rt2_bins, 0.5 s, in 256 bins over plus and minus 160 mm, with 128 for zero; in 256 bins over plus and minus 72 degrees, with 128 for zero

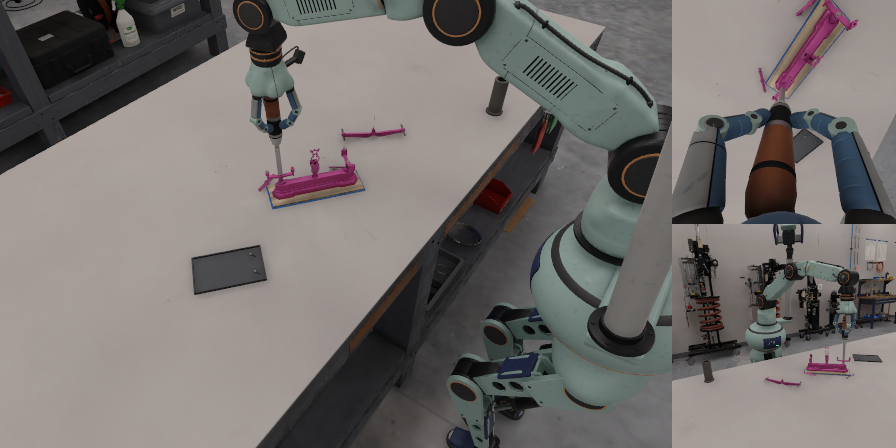R 623 161 211, 1 -3 -100, -86 51 -3, 22, tips 0 -25 144, 14 7 142, -14 7 142. Base. Camera -13 787 836, 42 -55 -73, -80 -60 -1

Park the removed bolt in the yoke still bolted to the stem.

0 128 128 142 128 128 128 242 128 128 127 128 128 128 128 128 128 128 128 128
